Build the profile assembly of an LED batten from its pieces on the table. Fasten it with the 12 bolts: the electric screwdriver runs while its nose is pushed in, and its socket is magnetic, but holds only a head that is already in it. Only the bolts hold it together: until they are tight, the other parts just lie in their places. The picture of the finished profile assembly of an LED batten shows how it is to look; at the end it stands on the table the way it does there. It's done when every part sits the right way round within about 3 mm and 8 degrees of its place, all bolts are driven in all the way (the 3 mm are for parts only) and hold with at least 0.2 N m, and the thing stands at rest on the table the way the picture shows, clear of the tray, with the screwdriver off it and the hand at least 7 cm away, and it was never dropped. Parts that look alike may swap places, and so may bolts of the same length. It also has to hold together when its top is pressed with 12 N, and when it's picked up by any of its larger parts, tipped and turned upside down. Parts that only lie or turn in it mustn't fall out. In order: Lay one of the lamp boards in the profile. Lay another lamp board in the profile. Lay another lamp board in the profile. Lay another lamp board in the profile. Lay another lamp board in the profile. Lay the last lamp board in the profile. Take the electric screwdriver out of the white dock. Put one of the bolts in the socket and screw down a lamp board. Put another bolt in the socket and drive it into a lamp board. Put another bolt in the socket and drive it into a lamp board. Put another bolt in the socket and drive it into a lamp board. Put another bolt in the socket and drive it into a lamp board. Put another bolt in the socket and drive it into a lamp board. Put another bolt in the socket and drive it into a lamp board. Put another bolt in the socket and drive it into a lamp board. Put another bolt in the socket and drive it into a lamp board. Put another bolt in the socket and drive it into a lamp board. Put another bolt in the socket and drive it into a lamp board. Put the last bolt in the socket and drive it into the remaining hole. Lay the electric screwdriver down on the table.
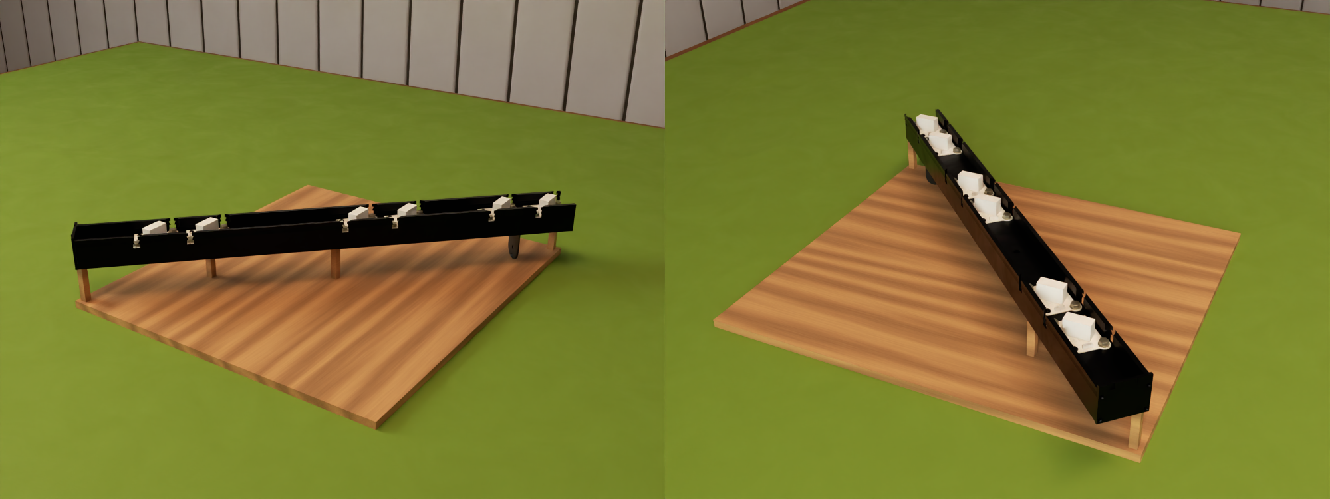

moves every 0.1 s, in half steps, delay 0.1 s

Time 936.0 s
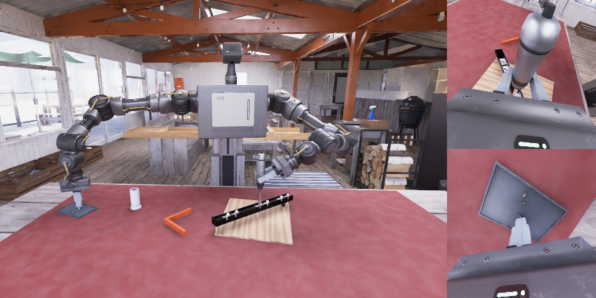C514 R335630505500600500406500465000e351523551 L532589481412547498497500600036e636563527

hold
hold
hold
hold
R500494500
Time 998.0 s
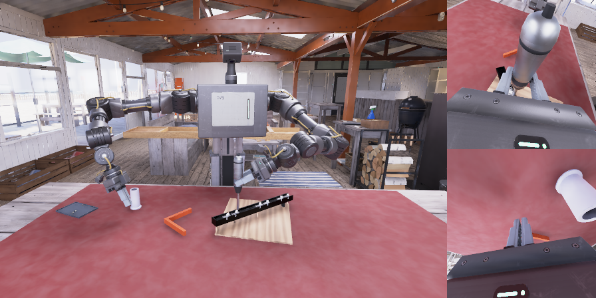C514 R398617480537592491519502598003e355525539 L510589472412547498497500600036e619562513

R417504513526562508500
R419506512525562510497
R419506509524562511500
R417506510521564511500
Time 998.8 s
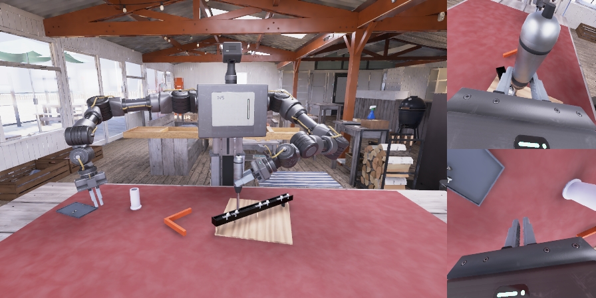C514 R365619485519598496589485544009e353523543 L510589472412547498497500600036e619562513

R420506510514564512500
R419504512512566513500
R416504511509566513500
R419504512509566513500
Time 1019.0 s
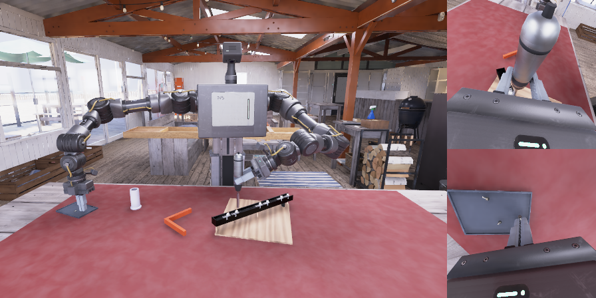C514 R349627494508600498600492496002e352524547 L510586472412547498497499600036e619560512

R552466531487434482500 L498480504
R551464529485434484500 L495478507
R551464529484436485500 L492476510
R551466529482436484500 L487478515
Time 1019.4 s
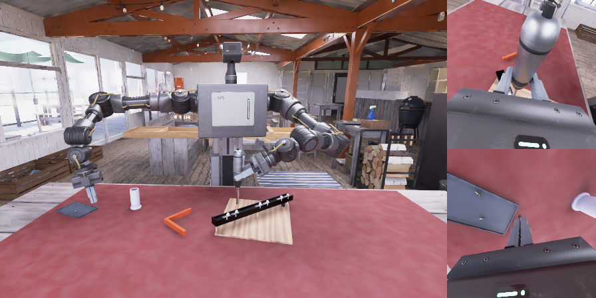C514 R359620499521598495589483541002e351518555 L509582473412547498497500600036e619559512

R549466531481436485500 L481482520
R549466531477438486500 L476488524
R549466531475438487500 L475492526
R549466531475440487500 L475492528
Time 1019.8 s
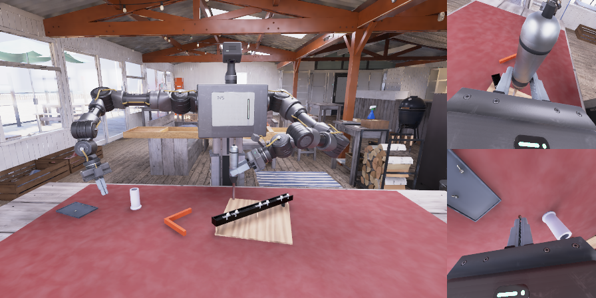C514 R370613506534594492557487581002e350512563 L504580478412547498497500600036e617560511

R550464528472440487500e500480538 L473494530
R550464528469440487500 L473492530
R548464526468440489500 L472494528
R547466531468442489500 L472494528
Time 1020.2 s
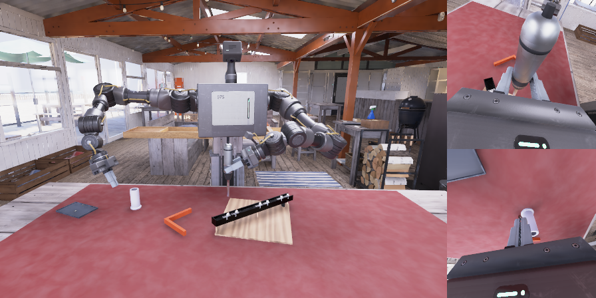C514 R379607511544589489523500597002e350508570 L499579484412547498497500600036e614561510

R548466529465442488500 L472494528
R551470527464444490500 L472492528
R553474525461446490500 L473494527
R553478522459446491500 L473492527
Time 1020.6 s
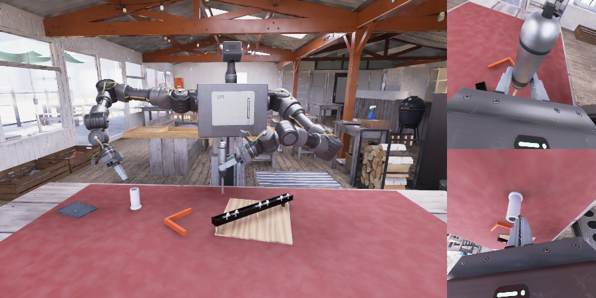C514 R389600516555583487485525596002e351503577 L493578489412547498497500600036e610562509

R553482520457446491500 L473494530
R556488517455448492500 L473494530
R556492514454450491500 L472494528
R558498510452452492500e500510503 L472492528
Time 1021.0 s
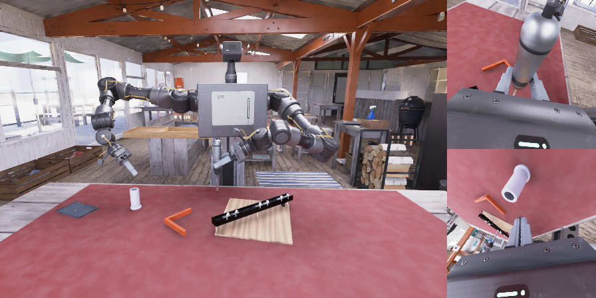C514 R400598520564575484456553572002e351502579 L487577495412547498497500600036e606564508

R556502506452452492500 L473494527
R558508504451454493500 L473494527
R559512503449456495500 L473492527
R561516502448458493500 L475494528
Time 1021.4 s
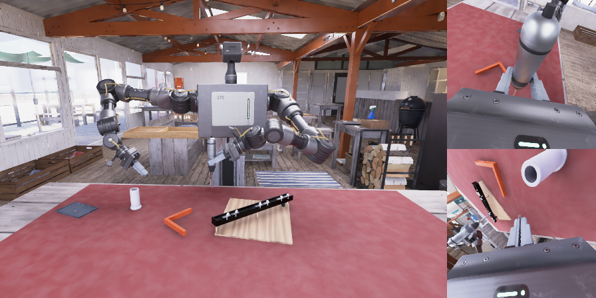C514 R412599521573566483441574533002e351505576 L482576500412547498497500600036e600565506

R561518499445460493500 L475494528
R561518499444460494500 L473492530
R561518499444462494500 L472492528
R561518499442464496500 L472494528
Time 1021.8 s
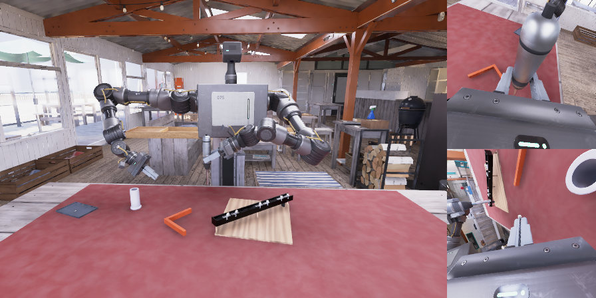C514 R424603520581556481441580486002e350512569 L476575506412547498497500600036e595566505

R559520500442466496500 L472494528
R561520502439468496500 L475494528
R561518502439470496500 L476494527
R562518500438472497500 L475494526
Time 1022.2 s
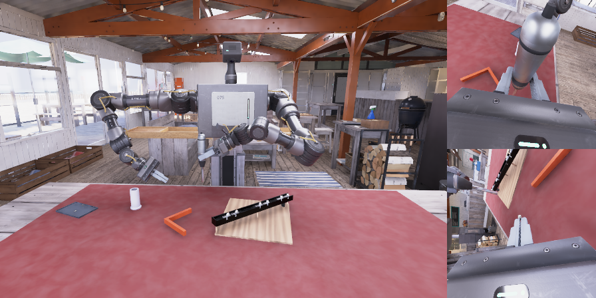C514 R436607520587545479452567443002e350520559 L471574511412547498497500600036e588566504

R561518499438472497500 L476494524
R560520497435474497500 L479496522
R559520500435476497500 L484500518
R561518499435480497500 L488508514
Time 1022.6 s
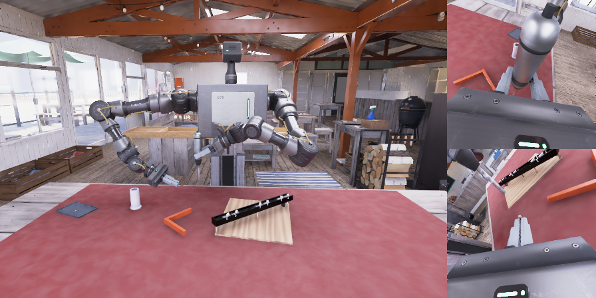C514 R448611520592533478466535412002e353532548 L466574515412547498497500600036e583567503

R561516499435482497500e526562452 L492514510
R564512496449486497500 L495516507
R567510491467492500500 L498514504
R560508489486496499500 L501512501
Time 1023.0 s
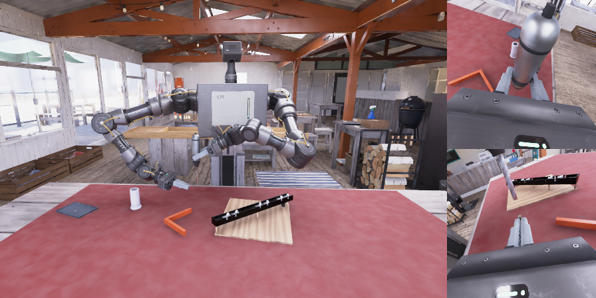C514 R461614519594524477476502403002e359544540 L465577517412547498497500600036e582570506

R550502490494498500500 L501510501
R530500494
R514498498 L501502501499500499500
hold
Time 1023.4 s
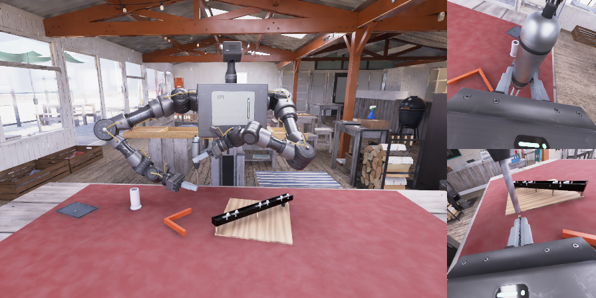C514 R468614517595523477477500403002e361549536 L465579517412548498497500600036e582571507

R500498500
hold
hold
hold
hold
hold
L500498500
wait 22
R500498500500500500509
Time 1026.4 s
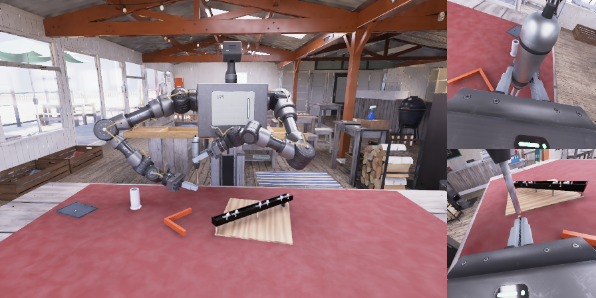C514 R468614517595523477477500403002e361548536 L465579517412548498497500600036e582571506

R500494500
R503490500
R503490500500500500509
hold
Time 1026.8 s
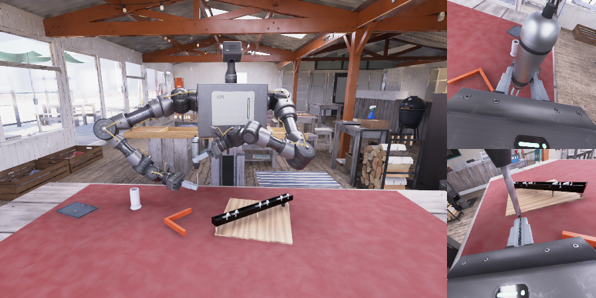C514 R468613517595523477477500403002e361548536 L465579517412548498497500600036e582571506

R500496500
R500496500500500500509
R500494500
R501494501
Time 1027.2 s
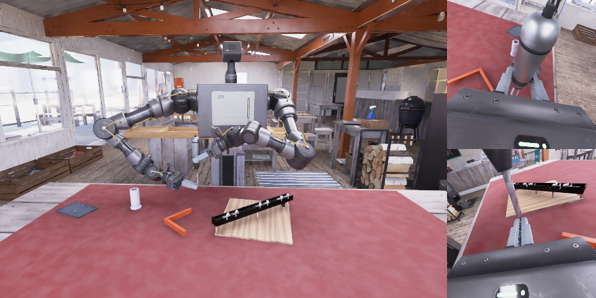C514 R468612517595523477477500403003e361547537 L465579517412548498497500600036e582571506

R501494501
R501494501500500500509
R500492500
hold
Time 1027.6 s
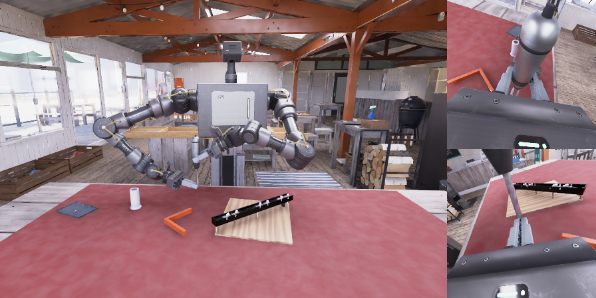C514 R468611517594524477477500403003e360546537 L465579517412548498497500600036e582571506

R500492500499500499500
hold
R501492501
R501500501 L501498501500500500500
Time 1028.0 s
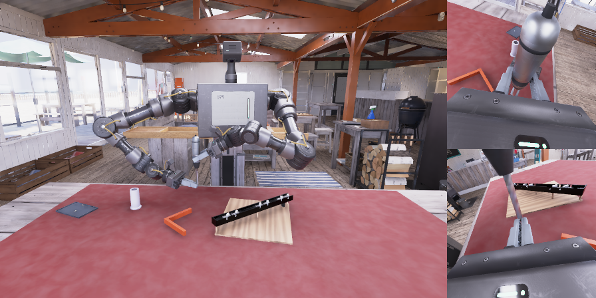C514 R468611517594524477477500403003e360546537 L465579517412548498497500600036e582571506

hold
R500500500 L500500500
hold
hold
hold
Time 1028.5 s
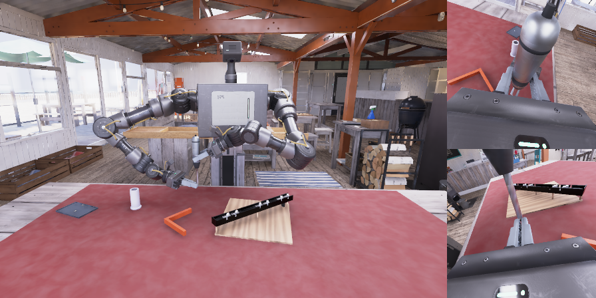C514 R468611517595523477477500403003e360546537 L465579517412548498497500600036e582571506

hold
R501496501498500489500
R503494500495500477500
R504490499493500469500
R504486499492500467500
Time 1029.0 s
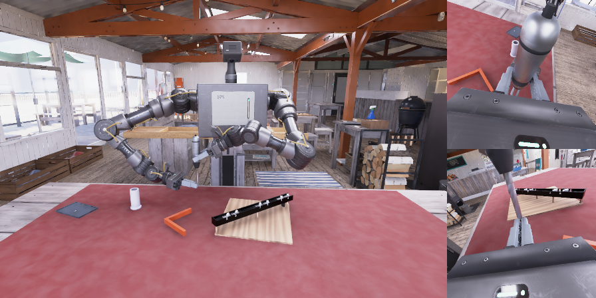C514 R468610517597508477477500403003e362551537 L465578517412548498497500600036e582571506

R503486500494500476500
R501488501496500487500
hold
hold
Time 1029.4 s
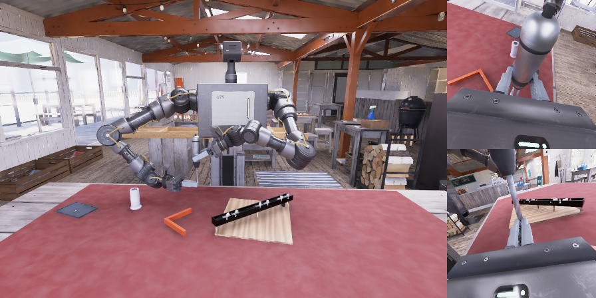C514 R469609517597500476476500403003e364555537 L465578517412547498497500600036e582571506

R501500501
R501506501
R501504501
hold
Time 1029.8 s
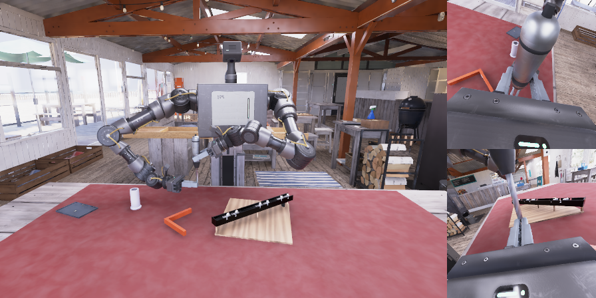C514 R469610517597500477477500403003e364556537 L465578517412548498497500600036e582571506

hold
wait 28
R500500500500500500515
R500500500500500500508 L500498500
R496500501 L500494500
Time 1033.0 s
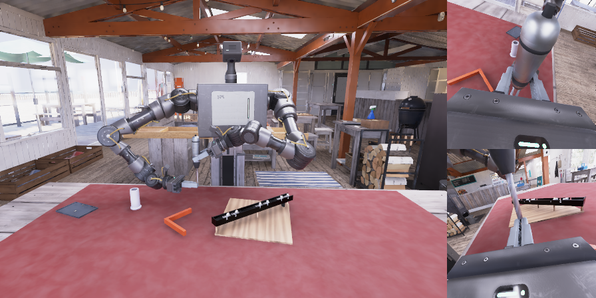C514 R469610517597500477477500403005e364555537 L465578517412548498497500600036e582571506

R487500504 L500482500
R474500507 L501476501
R463500509 L501474501
R463500509 L501478501
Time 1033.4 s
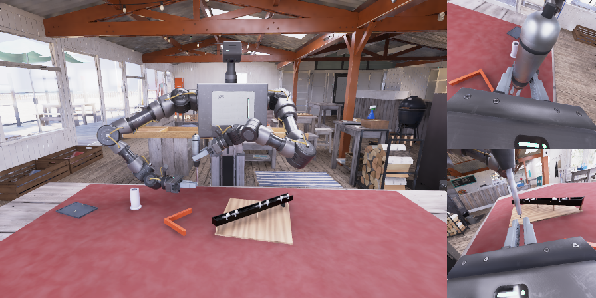C514 R465610518597500477477500403011e362553539 L465576517412548498497500600036e581568504

R478500506
hold
hold
hold
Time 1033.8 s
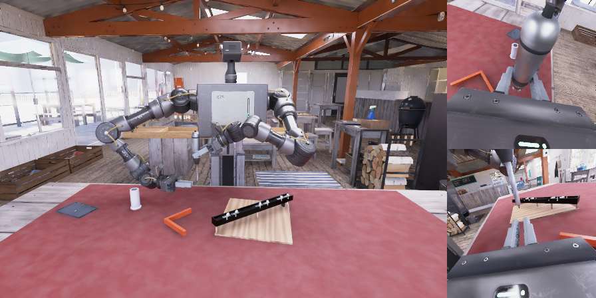C514 R461610519597500477477500403011e361552540 L465574517412548498497500600036e581566503

hold
hold
R500500500
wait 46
R489498502 L510498491
R476496503500500503500 L522500477
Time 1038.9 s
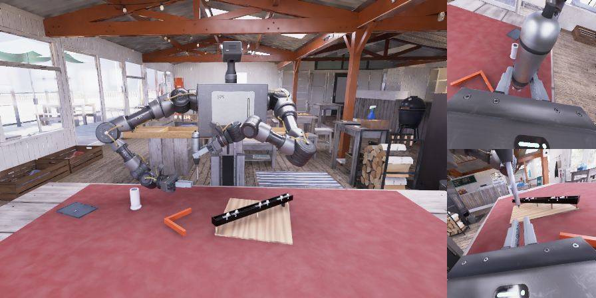C514 R461610519597500477477500403011e361552540 L465574517412548498497500600036e581566503

R496490490502498511500 L539502457
R540482472503496521500 L552506445
R573478458504496529500 L563508432
R587480453507496531500e515486448 L569510427
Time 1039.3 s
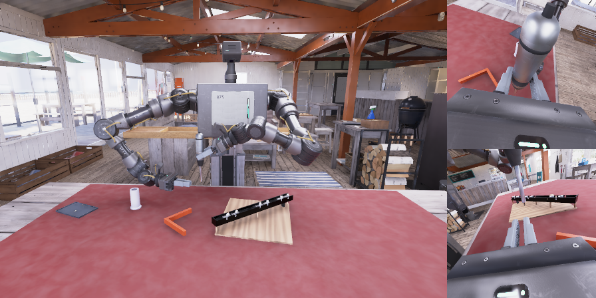C514 R464608515597509478478499402011e360546538 L473575508412548498497500600036e593565505

R589488452507496531500 L569508424
R587500451505496533500 L569508424
R583518452505496533500 L569508424
R582534453505496533500 L570508423
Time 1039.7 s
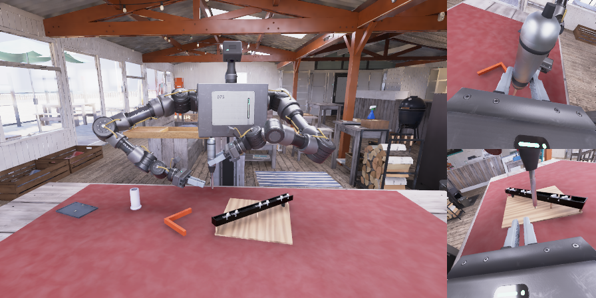C514 R481606506593531482481499402011e367548524 L487577493412548498498500600036e606563507

R580546454507496531500 L569508424
R579552456506496530500e591518401 L569508424
R576554461504496529500 L564508428
R568554468503496524500 L560506432
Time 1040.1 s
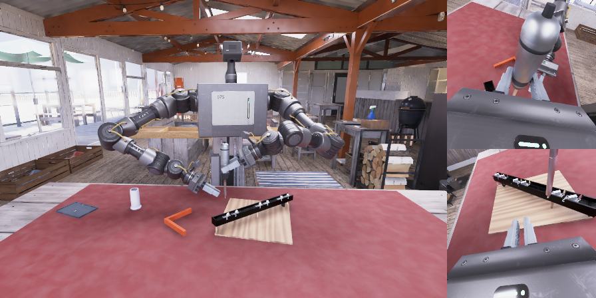C514 R499617495584553487484500401011e384552505 L502579475412548498498500600036e615558509

R556550479503498516500 L548510449
R543542488 L534514463
R527532497 L518518481
R518522499 L506518492
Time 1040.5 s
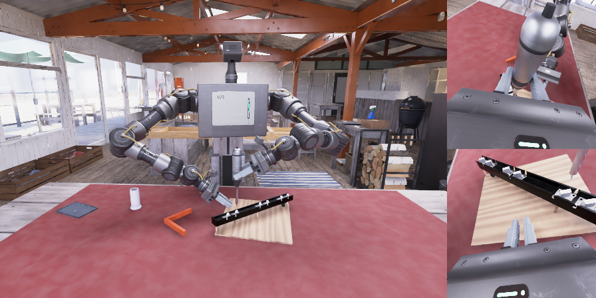C514 R508625492580558488485500401011e396557498 L509582467412548498497500600036e617556509

R510512499 L500512500
hold
L501498501
hold
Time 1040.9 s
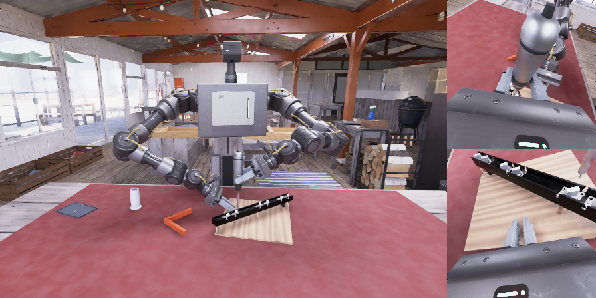C514 R510628492580558488485500401011e397559498 L510584467412548498497500600036e617557509

hold
hold
L500498500500500503500
hold
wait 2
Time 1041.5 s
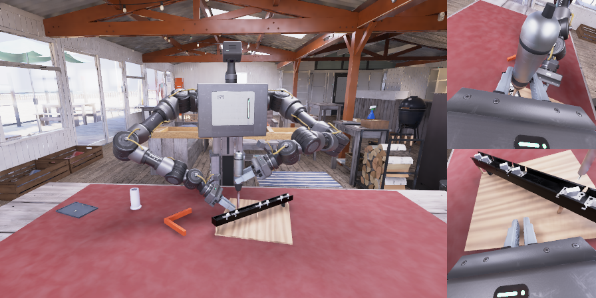C514 R510628492580558488485500401011e397559498 L510584467412547498497500600036e617558510

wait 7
R501502501
R501504501
R499506501
R499506501
R500508500
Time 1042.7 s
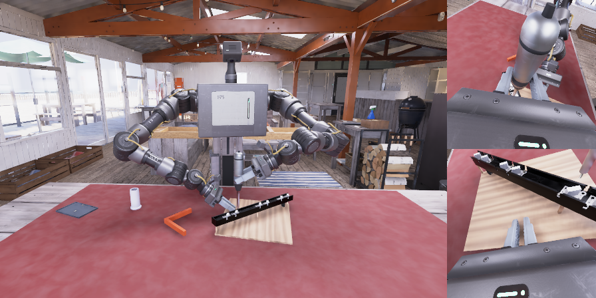C514 R510628492580558488485500401011e397559498 L510584467412547498497500600036e617558510

R500506500
R500506500
R499506501
hold
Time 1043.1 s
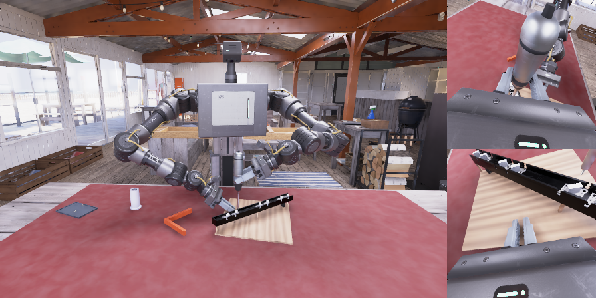C514 R510629492581558488485500401011e398560499 L510584467412547498497500600036e617558510

hold
R499506501500500503500
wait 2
Re490528525
R499508501
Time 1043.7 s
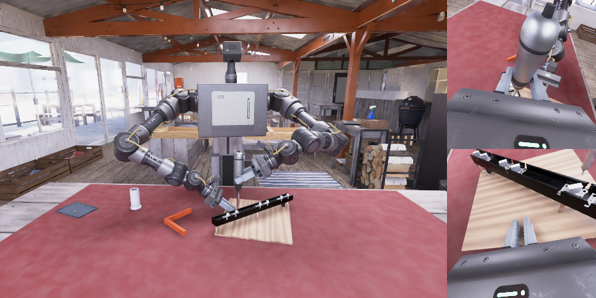C514 R510629492580558488485500401011e397561500 L510584467412547498497500600036e617558510

hold
hold
hold
L501498499500500500500
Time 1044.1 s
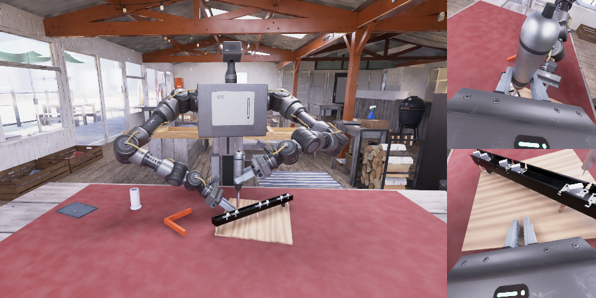C514 R510629492581558488485500401011e396563502 L510584467412547498497500600036e617558510

L500498500
hold
hold
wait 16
L497502497501500501500
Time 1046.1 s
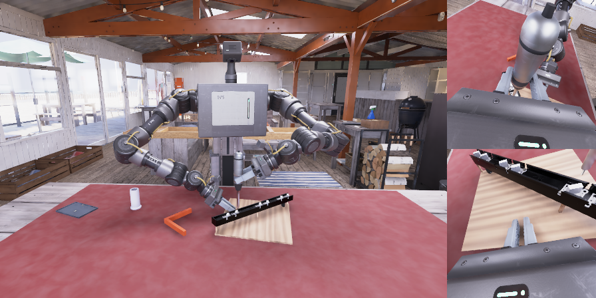C514 R510629492581558488485500401011e396563502 L510584467412547498497500600036e617558510

L492508488504500502500
L490514482507500505500
L491514478508500506500
L497514481510500508500
